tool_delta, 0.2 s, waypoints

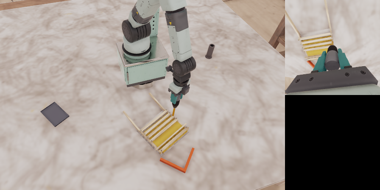R 168 818 630, -1 100 1, 74 0 67, 36. Camera 1010, 0 78 62, 100 0 0

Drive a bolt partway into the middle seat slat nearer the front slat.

R501501501499500500464
